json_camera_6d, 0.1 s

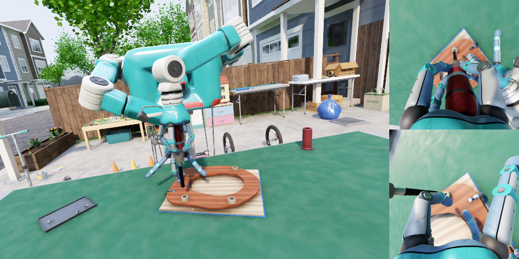R -58 155 658, 2 87 -48, 16 48 87, 32, tips 0 -13 111, 97 0 108, 0 33 119, -90 0 114. L -47 53 579, 10 97 24, -97 4 23, 27, tips 0 24 122, 16 0 122, 0 -17 122, -24 0 122. Base. Camera 382, -12 -96 -25
{"right": {"position": [-0.058, 0.155, 0.658], "rotation": [-0.987, 0.093, 0.130, 0.159, 0.476, 0.865], "gripper": 0.032, "thumb": [0.000, -0.013, 0.111], "index": [0.097, 0.000, 0.108], "middle": [0.000, 0.033, 0.119], "ring": [-0.090, 0.000, 0.114]}, "left": {"position": [-0.047, 0.053, 0.579], "rotation": [-0.214, 0.257, -0.942, -0.972, 0.039, 0.232], "gripper": 0.027, "thumb": [0.000, 0.024, 0.122], "index": [0.016, 0.000, 0.122], "middle": [0.000, -0.017, 0.122], "ring": [-0.024, 0.000, 0.122]}, "base": [0.000, 0.000, 0.000]}

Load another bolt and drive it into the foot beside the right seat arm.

{"right": {"position": [-0.059, 0.151, 0.660], "rotation": [-0.987, 0.091, 0.131, 0.159, 0.479, 0.863], "gripper": 0.013, "thumb": [0.000, -0.013, 0.111], "index": [0.097, 0.000, 0.108], "middle": [0.000, 0.014, 0.112], "ring": [-0.094, 0.000, 0.110]}, "left": {"position": [-0.047, 0.052, 0.579], "rotation": [-0.214, 0.258, -0.942, -0.972, 0.039, 0.231], "gripper": 0.012, "thumb": [-0.001, -0.006, 0.104], "index": [-0.019, 0.000, 0.092], "middle": [0.000, 0.020, 0.090], "ring": [0.016, 0.000, 0.093]}, "base": [0.000, 0.000, 0.000]}
